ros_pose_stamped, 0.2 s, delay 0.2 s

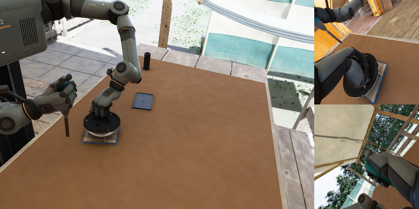R 517 -105 1083, -2 95 32, 98 -4 17, 0, tips 69 94 78, 24 36 85, 6 25 70, -12 22 62. L 478 61 825, -6 -5 -100, 16 98 -6, 0, tips 17 -37 107, 24 -52 108, 6 -44 67, -13 -42 59. Base. Camera 1046 -617 1478, -35 76 -55, 87 48 10
right_pose: {position: {x: 0.5171, y: -0.1047, z: 1.0834}, orientation: {x: -0.368, y: -0.450, z: -0.621, w: 0.526}}
right_gripper: {position: 0.0000}
right_thumb: {thumb_x: 0.0688, thumb_y: 0.0940, thumb_z: 0.0782}
right_index: {index_x: 0.0235, index_y: 0.0358, index_z: 0.0846}
right_middle: {middle_x: 0.0056, middle_y: 0.0254, middle_z: 0.0703}
right_ring: {ring_x: -0.0116, ring_y: 0.0222, ring_z: 0.0623}
left_pose: {position: {x: 0.4781, y: 0.0606, z: 0.8252}, orientation: {x: -0.083, y: -0.996, z: 0.030, w: 0.028}}
left_gripper: {position: 0.0000}
left_thumb: {thumb_x: 0.0167, thumb_y: -0.0374, thumb_z: 0.1070}
left_index: {index_x: 0.0244, index_y: -0.0523, index_z: 0.1085}
left_middle: {middle_x: 0.0056, middle_y: -0.0438, middle_z: 0.0668}
left_ring: {ring_x: -0.0134, ring_y: -0.0417, ring_z: 0.0590}
base: {forward: 0.0000, left: 0.0000, turn_left: 0.000}

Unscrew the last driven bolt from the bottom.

right_pose: {position: {x: 0.5167, y: -0.1044, z: 1.0842}, orientation: {x: -0.370, y: -0.451, z: -0.620, w: 0.524}}
right_thumb: {thumb_x: 0.0661, thumb_y: 0.0953, thumb_z: 0.0788}
right_index: {index_x: 0.0236, index_y: 0.0344, index_z: 0.0788}
right_middle: {middle_x: 0.0056, middle_y: 0.0264, middle_z: 0.0650}
right_ring: {ring_x: -0.0116, ring_y: 0.0243, ring_z: 0.0571}
left_pose: {position: {x: 0.4780, y: 0.0609, z: 0.8256}, orientation: {x: 0.064, y: -0.997, z: 0.036, w: 0.021}}
left_thumb: {thumb_x: 0.0184, thumb_y: -0.0402, thumb_z: 0.1067}
left_index: {index_x: 0.0244, index_y: -0.0493, index_z: 0.1064}
left_middle: {middle_x: 0.0056, middle_y: -0.0438, middle_z: 0.0667}
left_ring: {ring_x: -0.0132, ring_y: -0.0415, ring_z: 0.0595}
